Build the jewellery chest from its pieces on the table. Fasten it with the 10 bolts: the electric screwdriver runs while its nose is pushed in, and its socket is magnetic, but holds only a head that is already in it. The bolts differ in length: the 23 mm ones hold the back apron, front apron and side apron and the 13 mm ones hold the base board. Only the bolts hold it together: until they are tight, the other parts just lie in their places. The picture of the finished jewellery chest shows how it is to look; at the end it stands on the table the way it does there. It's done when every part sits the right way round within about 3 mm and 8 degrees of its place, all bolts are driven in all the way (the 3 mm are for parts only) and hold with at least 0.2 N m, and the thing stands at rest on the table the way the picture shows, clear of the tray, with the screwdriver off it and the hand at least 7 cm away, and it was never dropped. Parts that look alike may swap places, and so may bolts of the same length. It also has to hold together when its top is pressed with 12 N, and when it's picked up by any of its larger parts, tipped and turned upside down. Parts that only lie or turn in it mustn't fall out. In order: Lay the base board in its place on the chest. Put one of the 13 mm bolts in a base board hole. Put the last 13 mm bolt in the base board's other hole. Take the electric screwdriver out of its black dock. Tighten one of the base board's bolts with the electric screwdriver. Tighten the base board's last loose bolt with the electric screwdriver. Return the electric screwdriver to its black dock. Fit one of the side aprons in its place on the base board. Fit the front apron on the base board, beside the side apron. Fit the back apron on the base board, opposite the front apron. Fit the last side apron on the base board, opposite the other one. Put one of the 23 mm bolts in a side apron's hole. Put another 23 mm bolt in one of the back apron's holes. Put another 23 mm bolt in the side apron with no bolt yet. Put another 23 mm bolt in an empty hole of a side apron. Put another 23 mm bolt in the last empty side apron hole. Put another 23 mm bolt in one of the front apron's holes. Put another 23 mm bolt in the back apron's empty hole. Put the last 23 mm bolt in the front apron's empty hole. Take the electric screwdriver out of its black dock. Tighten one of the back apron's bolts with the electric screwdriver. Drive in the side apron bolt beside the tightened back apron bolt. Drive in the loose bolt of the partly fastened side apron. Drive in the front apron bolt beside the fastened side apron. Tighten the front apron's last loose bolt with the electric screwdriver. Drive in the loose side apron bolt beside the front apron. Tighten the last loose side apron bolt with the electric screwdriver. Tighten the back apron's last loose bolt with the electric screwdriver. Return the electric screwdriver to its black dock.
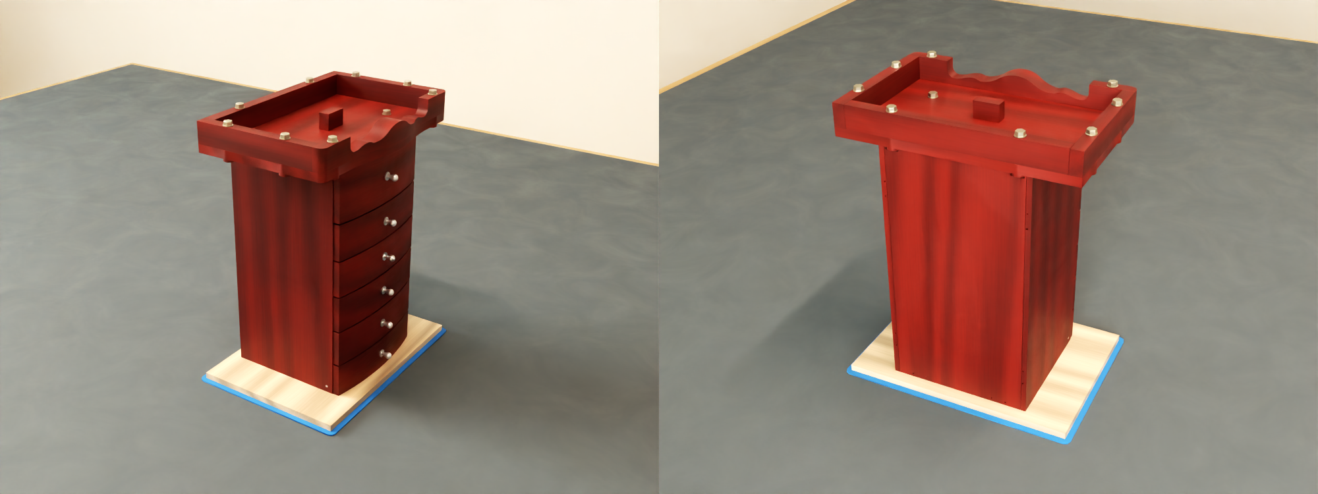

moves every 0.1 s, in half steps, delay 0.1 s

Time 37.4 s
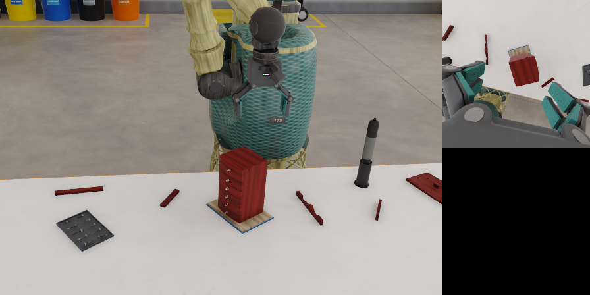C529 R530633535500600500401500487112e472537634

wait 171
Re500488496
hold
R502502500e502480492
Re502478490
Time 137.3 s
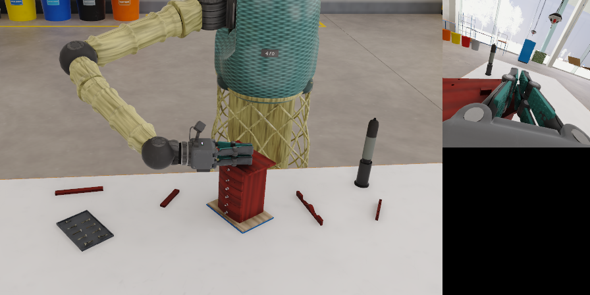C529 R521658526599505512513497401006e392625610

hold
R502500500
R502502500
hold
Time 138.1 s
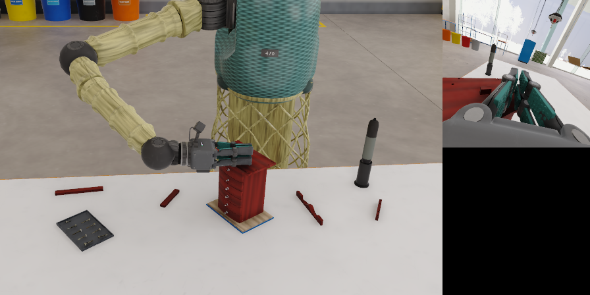C529 R521658525599505512513497401006e392625610

R500502502
R500502502
R500504500
R502506500
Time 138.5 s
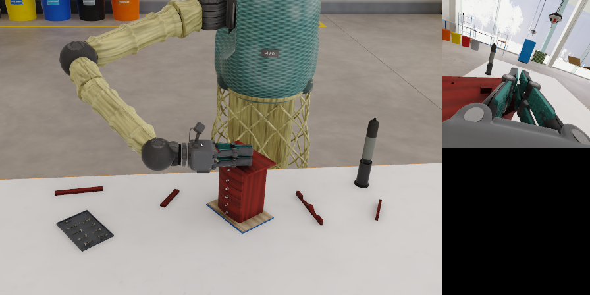C529 R521659525599505512513497401006e392626610

R502504502
hold
hold
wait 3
R500500500500500500507
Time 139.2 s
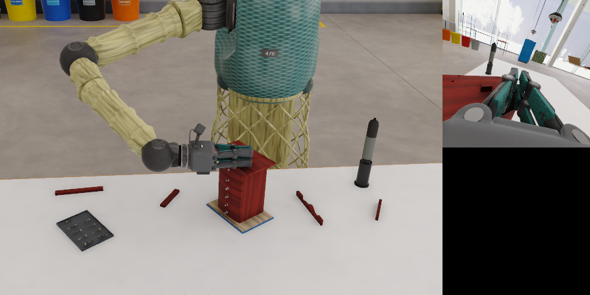C529 R521660526599505512512497401006e392626610

R500498500
hold
R502498500
hold
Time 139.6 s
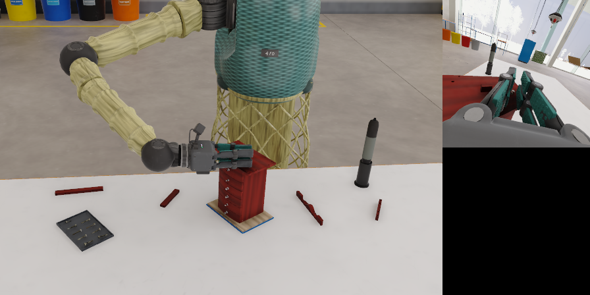C529 R521660525599505512512497401013e392626610

hold
hold
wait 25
R500498500
R492488499
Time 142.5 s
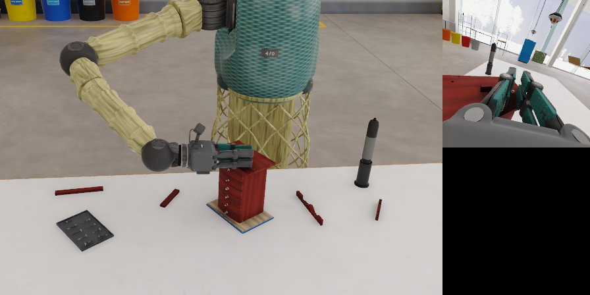C529 R521660525599505512512497401013e392626609

R480478499
R461482497499506504500
R446492495499512508500
R436502493500520512500
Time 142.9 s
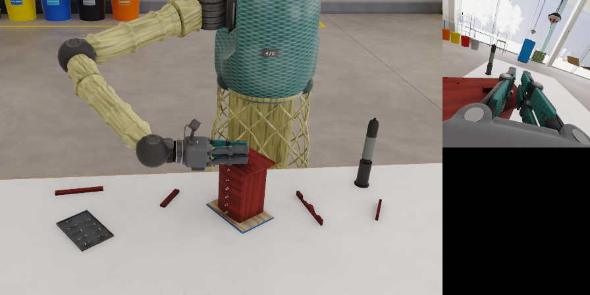C529 R516657525599506510511496401013e389623612

R434512491501528516500
R438518492501532518500
R444518493501532518500
R446518493503532520500
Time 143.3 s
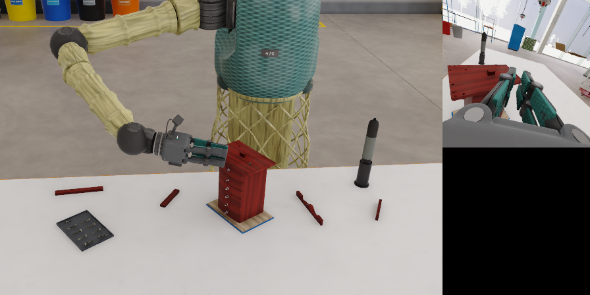C529 R502659523598517492492497400013e380617624

R444518493503534520500
R444518493505534517500
R444518493507532517500
R444518491507532519500
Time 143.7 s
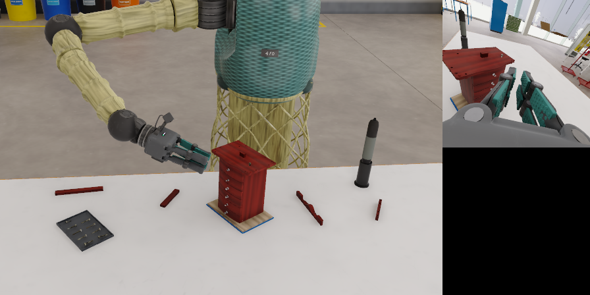C529 R490663522590530469468497405013e374611635

R446520493509532519500
R453518496509528515500e490460522
R461514497508524513500
R465514496508522511500
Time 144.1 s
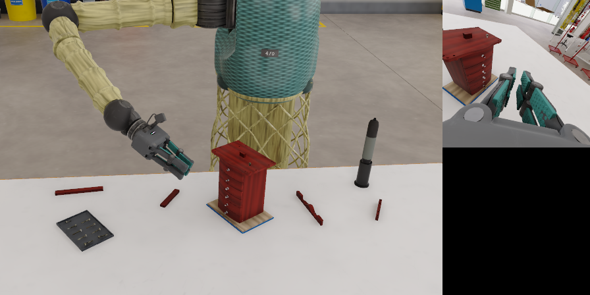C529 R478667520577542452448497415013e371602641

R466512494508522511500
R469512495508520511500
R471510497508518509500
R471512497508518509500
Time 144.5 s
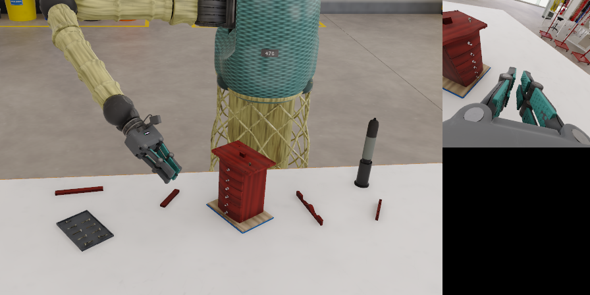C529 R470670519565550443435498424013e371590641

R467514496510520510500
R467512496510520510500
R463512496512524510500
R455518496514528510500
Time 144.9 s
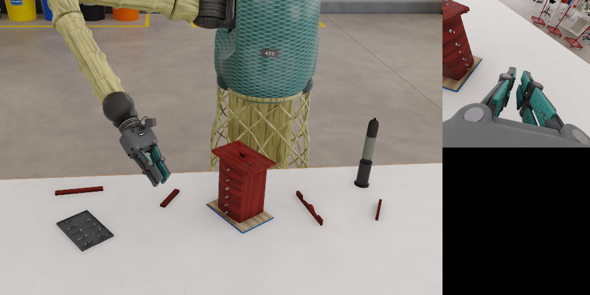C529 R463673518553557438425498434013e376572636

R446518493516532511500
R442520494518532511500
R442520494518532511500
R444522493518534511500
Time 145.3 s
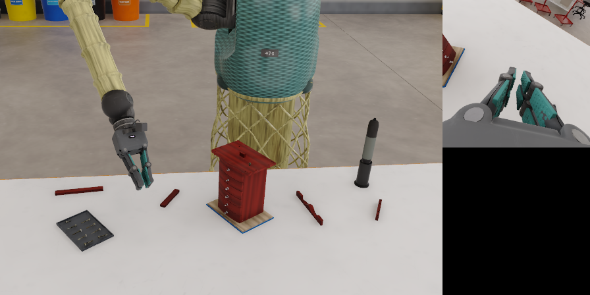C529 R452677518535567435412499452013e390550626

R446520493520534509500
R448518493519534507500
R446518495519534507500
R447520497521534505500
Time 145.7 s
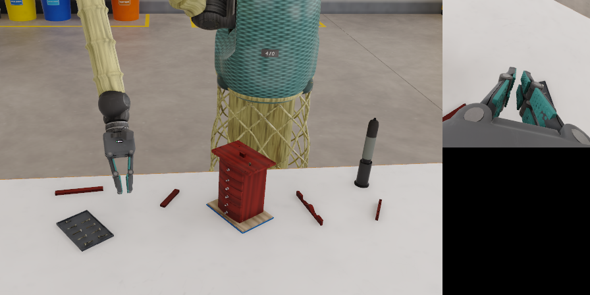C529 R439681516516577438403500475013e408536614

R450522494521534503500
R450524494521532503500
R449524497520532501500
R449524497520534501500
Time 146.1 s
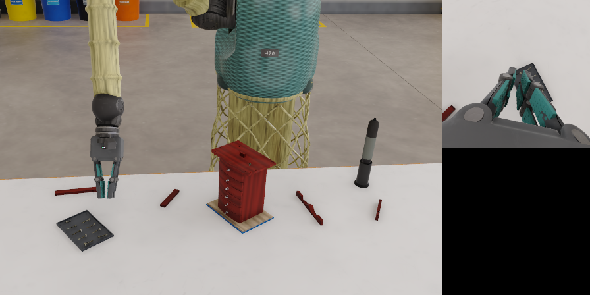C529 R427685515500585448400500499013e424531603

R449524497520534499500
R451526496520532497500
R450524494519532495500
R449526497519534495500
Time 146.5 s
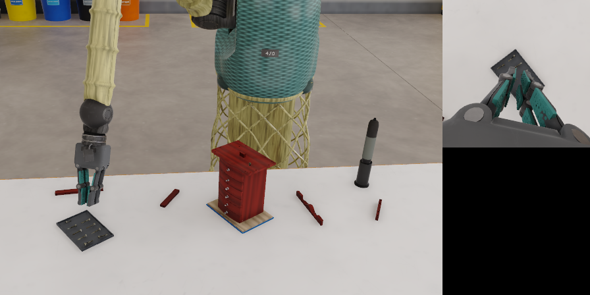C529 R415690515491592462403500523013e437532593

R446528495517532495500
R444534495515528493500
R443540498513524494500
R453542498508516497500
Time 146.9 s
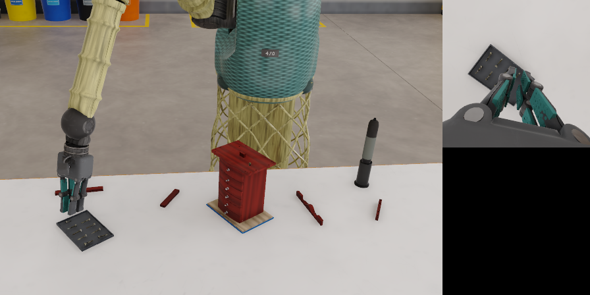C529 R403697513489597476411500545013e443541585

R471538497
R488528500500502500500
R498518500
R502508500
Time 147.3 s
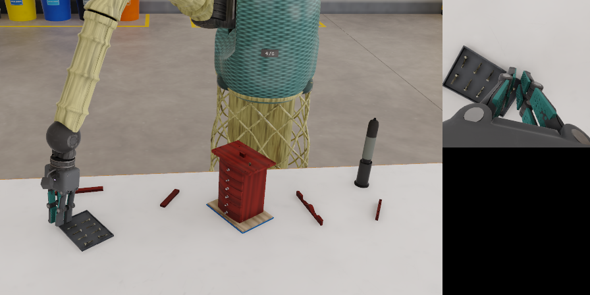C529 R396705513489598481414500552013e440550581

hold
hold
hold
hold
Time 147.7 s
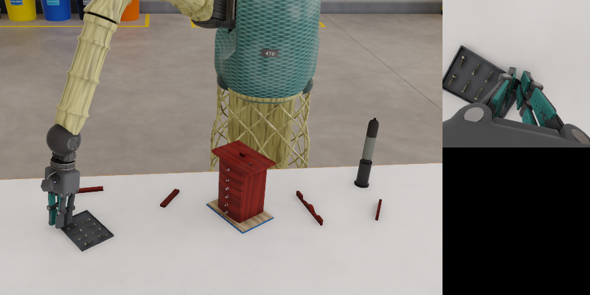C529 R396706513489598481414500552013e440551581

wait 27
R502500502
hold
R502502502
R502504500
hold
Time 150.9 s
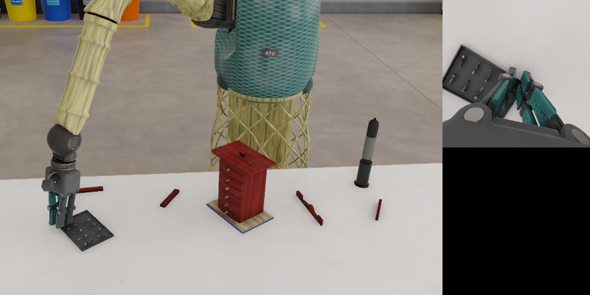C529 R396707513489598481414500552013e440551581

R500502500
R500504500500500502500
hold
R500498500500500500500
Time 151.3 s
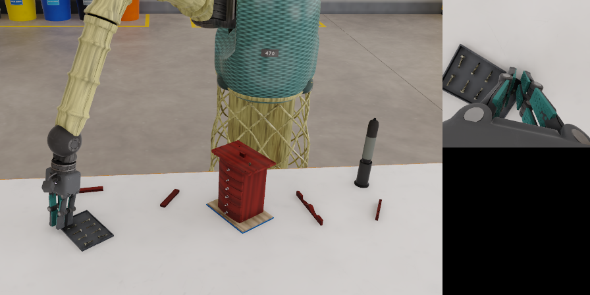C529 R396707513488597481414500552013e441552580

hold
hold
hold
hold
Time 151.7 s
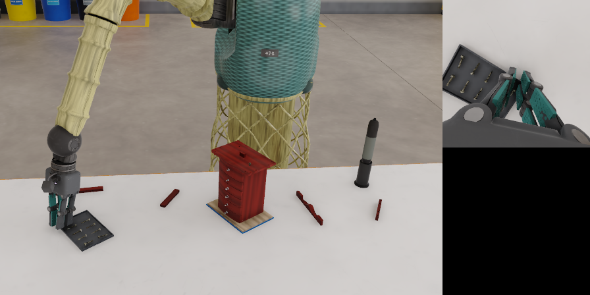C529 R396707513489598481414500552013e441551580

hold
hold
R502500500500500500496
R504500499
R506500499
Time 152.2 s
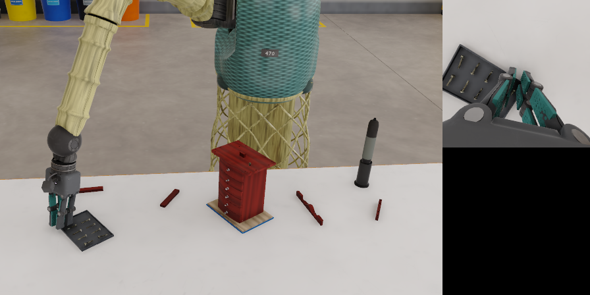C529 R396707513489598481414500552008e440551580

hold
R504498497
R504498497
R504498499
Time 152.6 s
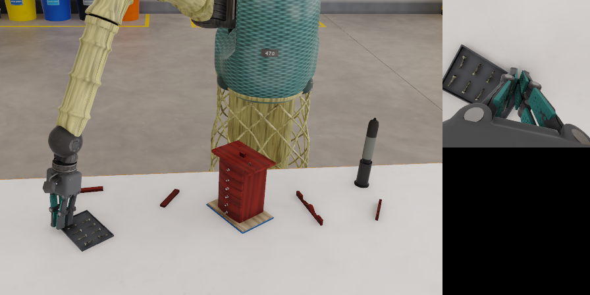C529 R397707512489598481414500552008e441552580

hold
R502500500
R502502500
R502504500
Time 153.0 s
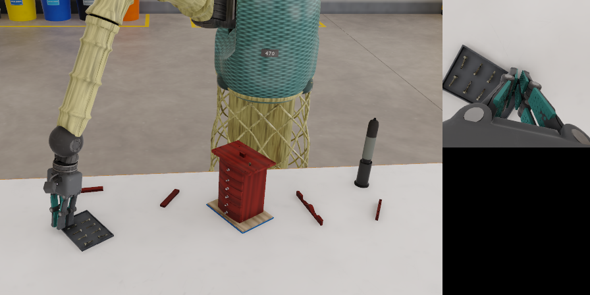C529 R397707512489598481414500552008e441552580

R500504500
R500504500
R500504502
hold
R500504502
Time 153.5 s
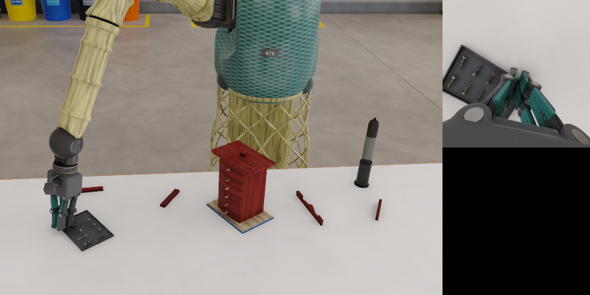C529 R397708512489597481414500552008e441552579

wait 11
R500504502500500500495
hold
R500506502
hold
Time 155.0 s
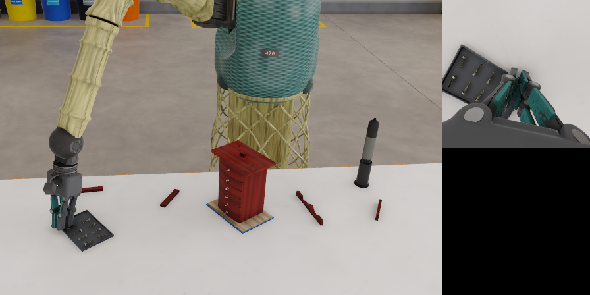C529 R397708512489598481414500552006e441552579

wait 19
R502498502
R507482503
R515460504500496502500
R526442508500488502500
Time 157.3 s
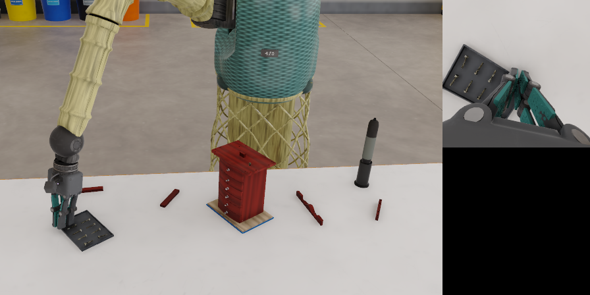C529 R398706513489598481414500551006e442551580

R537436512500478500500
R539436512500470500500
R537438512502464500500
R539442514502462498500
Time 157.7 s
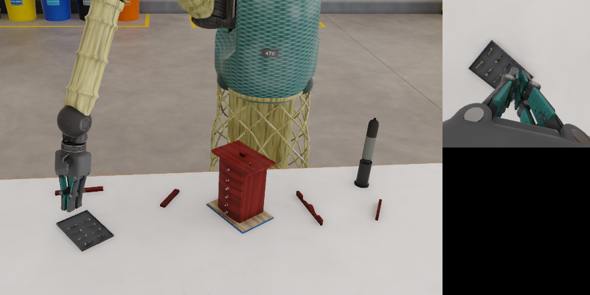C529 R405693515491597479406499535006e443539586

R541442515502462498500
R543444515500462500500
R543444515500462500500
R543444515500462500500
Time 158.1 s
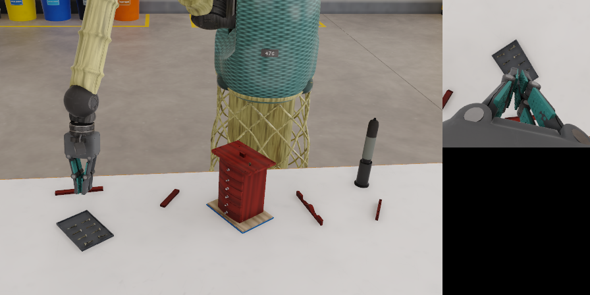C529 R414680518498597477400499507006e439527595

R543446517500462498500
R546450519500462498500
R547454516495462497500
R549458514487464496500
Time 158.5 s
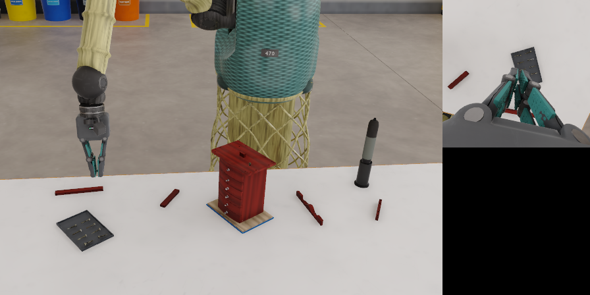C529 R424669522505597477402500478006e436518606

R547464516483468493500
R545468517480470489500
R545472515480470487500
R547474514479470485500
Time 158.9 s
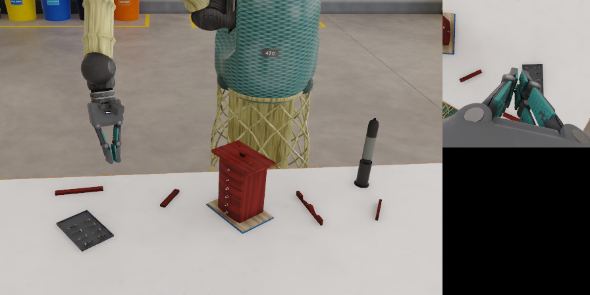C529 R434661525517593467410500455006e424515619

R549476514479470483500
R549480516481472483500
R550484518481472483500
R552488518483470481500
